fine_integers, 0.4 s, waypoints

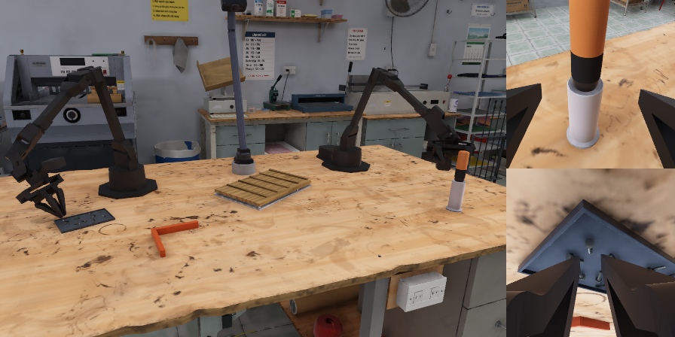R 304 -660 792, 27 52 -81, -89 46 0, 14. L 546 557 899, 76 -55 -34, -58 -81 0, 63. Camera 1417 -471 1230, -90 33 -29, 34 94 1
30369,-66024,79219,-13305,21955,4327,1376,54649,55675,89869,22086,-7070,15476,6294

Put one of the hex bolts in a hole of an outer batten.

30495,-65954,77790,-13397,21940,4350,1408,54615,55642,89863,22080,-7074,15453,6294
